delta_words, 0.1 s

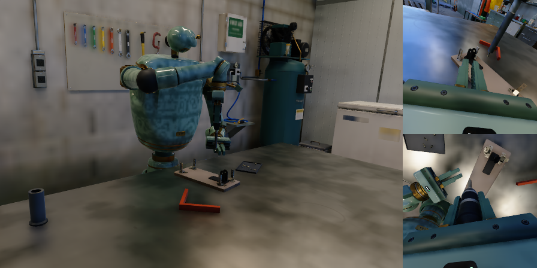R 72 198 1231, 0 100 0, -5 0 -100, 33. L 102 349 1265, 12 18 -98, -99 -6 -13, 8. Base. Camera 447, 1 21 98, 100 -4 0

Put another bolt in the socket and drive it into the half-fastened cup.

R left 40 down 2 tipaway 0 close 33 L right 26 up 8 away 30 tipaway 2 ccw 2 tipleft 11 open 1 B500500500
